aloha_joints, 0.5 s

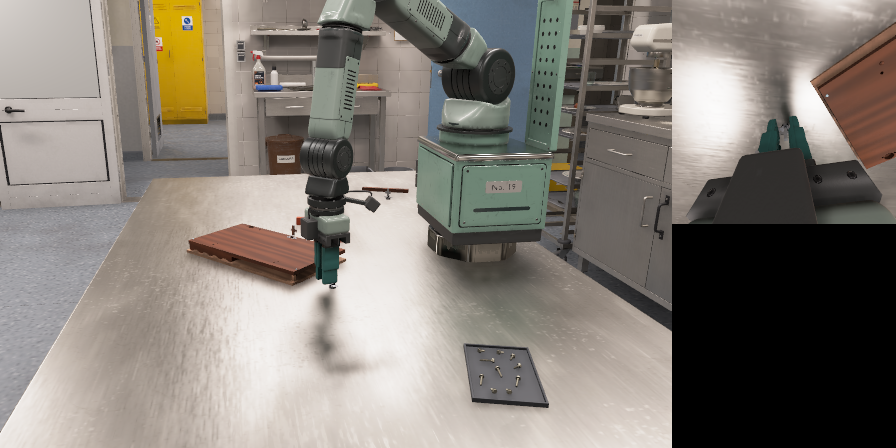R joints -28 54 4 114 -17 12 29, 361 186 30, 0 0 -100, 31 -95 0, 17. Camera 513 1210 443, -16 -94 -29, -99 16 0
[-0.482, 0.950, 0.071, 1.991, -0.291, 0.210, 0.498, 0.18]

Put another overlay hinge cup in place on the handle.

[-0.470, 0.880, 0.080, 2.024, -0.263, 0.246, 0.517, 0.12]
